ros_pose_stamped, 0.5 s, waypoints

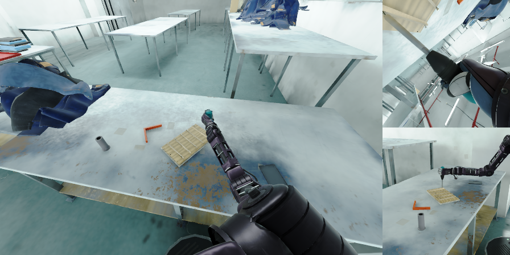R 570 -501 185, 43 -90 0, 90 43 -7, 0, tips 14 38 101, 17 44 103, 4 39 101, -10 40 101, -23 52 92. Base. Head -34 44. Camera 119 -49 693, 59 -40 -70, -56 -83 0
pose: {position: {x: 0.5699, y: -0.5006, z: 0.1849}, orientation: {x: 0.356, y: 0.613, z: -0.398, w: 0.583}}
gripper: {position: 0.0000}
thumb: {thumb_x: 0.0139, thumb_y: 0.0378, thumb_z: 0.1009}
index: {index_x: 0.0174, index_y: 0.0436, index_z: 0.1033}
middle: {middle_x: 0.0039, middle_y: 0.0391, middle_z: 0.1010}
ring: {ring_x: -0.0102, ring_y: 0.0398, ring_z: 0.1014}
little: {little_x: -0.0230, little_y: 0.0517, little_z: 0.0918}
base: {forward: 0.0000, left: 0.0000, turn_left: 0.000}
head: {pan: -0.594, tilt: 0.776}

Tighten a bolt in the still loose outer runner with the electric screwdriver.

pose: {position: {x: 0.5693, y: -0.4988, z: 0.1842}, orientation: {x: 0.358, y: 0.613, z: -0.396, w: 0.582}}
thumb: {thumb_x: 0.0190, thumb_y: 0.0571, thumb_z: 0.0918}
index: {index_x: 0.0158, index_y: 0.0231, index_z: 0.0913}
middle: {middle_x: 0.0040, middle_y: 0.0391, middle_z: 0.1009}
little: {little_x: -0.0232, little_y: 0.0505, little_z: 0.0918}
